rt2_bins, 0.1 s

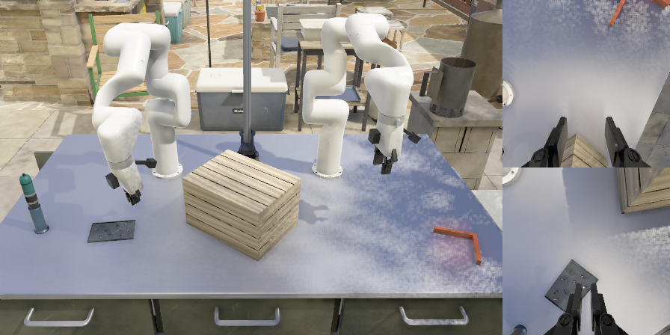R 440 -368 149, -18 5 -98, 72 69 -10, 12. L 401 431 249, 0 0 -100, 98 17 0, 50. Camera 1581 5 976, -85 1 -53, 1 100 0

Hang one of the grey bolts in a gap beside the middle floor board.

0 128 113 117 132 129 144 222 128 128 128 128 128 128 111
